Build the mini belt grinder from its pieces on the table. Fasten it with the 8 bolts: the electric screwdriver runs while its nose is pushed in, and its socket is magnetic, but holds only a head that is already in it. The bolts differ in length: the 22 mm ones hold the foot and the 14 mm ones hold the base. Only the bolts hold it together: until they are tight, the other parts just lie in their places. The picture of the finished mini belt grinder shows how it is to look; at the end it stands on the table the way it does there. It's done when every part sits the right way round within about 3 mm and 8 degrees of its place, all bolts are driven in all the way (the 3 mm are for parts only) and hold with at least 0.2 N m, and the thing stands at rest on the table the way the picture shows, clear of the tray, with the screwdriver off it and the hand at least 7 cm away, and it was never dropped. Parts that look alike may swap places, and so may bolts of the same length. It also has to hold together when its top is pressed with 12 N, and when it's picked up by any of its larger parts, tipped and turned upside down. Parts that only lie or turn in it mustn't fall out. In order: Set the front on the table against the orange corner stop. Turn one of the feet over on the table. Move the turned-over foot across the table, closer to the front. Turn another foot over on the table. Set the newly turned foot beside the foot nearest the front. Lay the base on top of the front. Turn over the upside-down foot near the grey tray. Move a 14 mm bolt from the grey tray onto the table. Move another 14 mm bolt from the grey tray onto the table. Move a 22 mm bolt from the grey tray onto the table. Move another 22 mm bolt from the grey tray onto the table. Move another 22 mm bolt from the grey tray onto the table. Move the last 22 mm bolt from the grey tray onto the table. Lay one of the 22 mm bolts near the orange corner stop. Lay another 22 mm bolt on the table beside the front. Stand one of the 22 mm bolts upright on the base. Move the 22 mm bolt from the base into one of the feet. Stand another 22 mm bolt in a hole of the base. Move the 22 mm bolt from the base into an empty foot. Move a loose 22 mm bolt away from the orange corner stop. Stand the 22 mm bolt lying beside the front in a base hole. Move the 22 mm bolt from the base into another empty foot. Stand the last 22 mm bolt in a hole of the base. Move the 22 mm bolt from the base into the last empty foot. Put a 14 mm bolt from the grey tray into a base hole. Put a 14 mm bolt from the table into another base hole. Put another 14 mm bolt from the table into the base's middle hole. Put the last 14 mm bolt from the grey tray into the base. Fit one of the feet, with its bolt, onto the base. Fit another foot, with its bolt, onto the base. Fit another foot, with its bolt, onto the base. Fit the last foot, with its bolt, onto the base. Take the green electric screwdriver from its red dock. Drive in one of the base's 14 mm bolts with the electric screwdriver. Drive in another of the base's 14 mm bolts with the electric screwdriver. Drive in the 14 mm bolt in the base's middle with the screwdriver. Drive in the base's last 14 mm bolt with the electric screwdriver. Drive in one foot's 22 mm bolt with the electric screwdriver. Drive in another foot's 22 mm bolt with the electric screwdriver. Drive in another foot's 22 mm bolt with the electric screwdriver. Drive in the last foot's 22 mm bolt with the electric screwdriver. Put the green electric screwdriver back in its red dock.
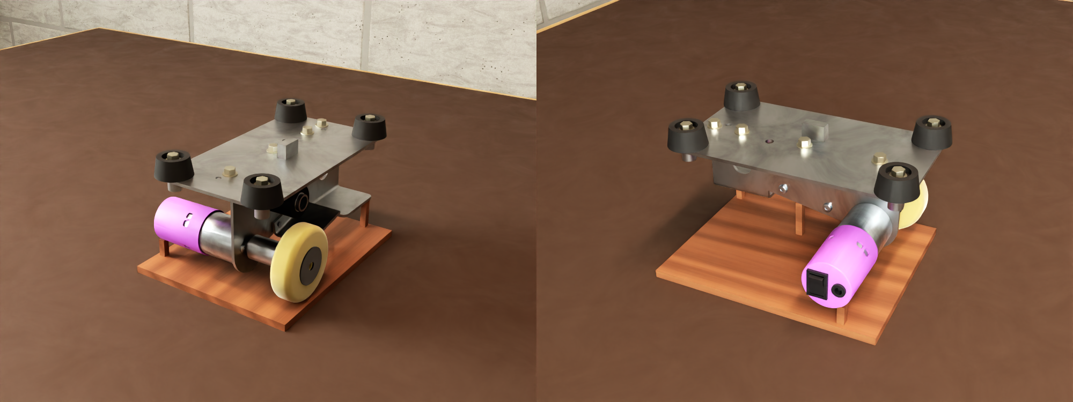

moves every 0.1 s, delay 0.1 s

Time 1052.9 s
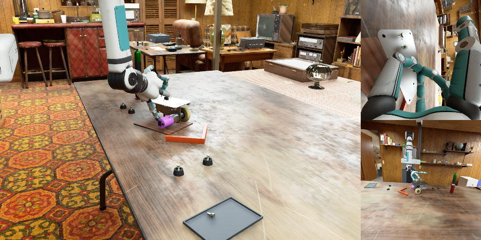C520 R483578535542537582589467469003t500490631i600468639m505505632r492510633l400468639e440453472

R504503506
hold
R500499500
hold
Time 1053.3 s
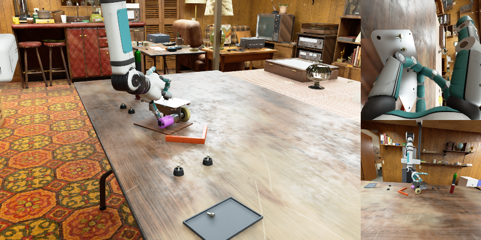C520 R484579538543537582589467469003t500490631i600468639m505505632r492510633l400468639e440456474

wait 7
R500500499
R501502499
R501503498
R500503498
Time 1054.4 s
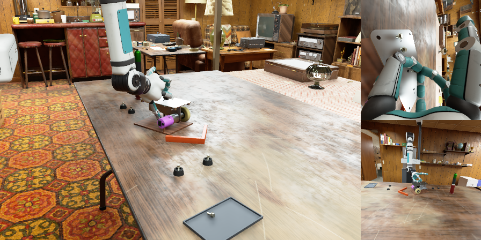C520 R484580538543537582589467469003t500490631i600468639m505505632r492510633l400468639e441456474

R499503499
R499502499
R500501499
hold
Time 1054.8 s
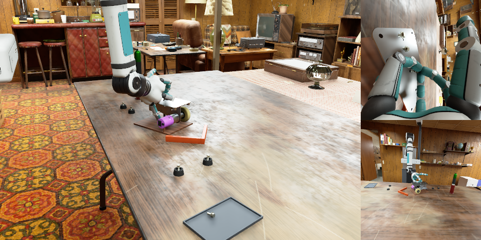C520 R485581538542537582589467469003t500490631i600468639m505505632r492510633l400468639e441458474

R499500499
hold
hold
hold
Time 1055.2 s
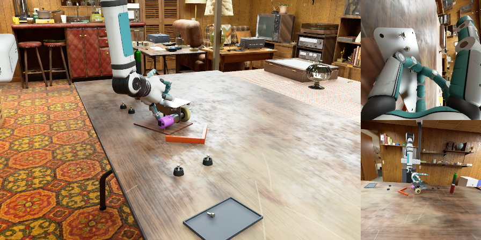C520 R485582538543537582589467469003t500491631i600468639m505505632r493510633l400468639e441458474

hold
hold
hold
hold
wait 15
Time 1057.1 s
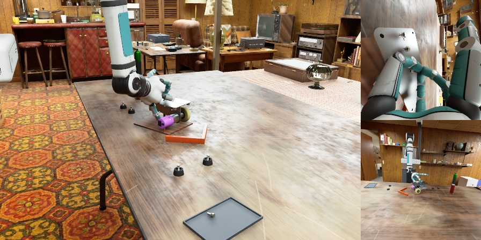C520 R484582538543537582589467469003t500491631i600468639m505505632r493510633l400468639e441458474

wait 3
R499498498
R499497498
R500498498
R500498498
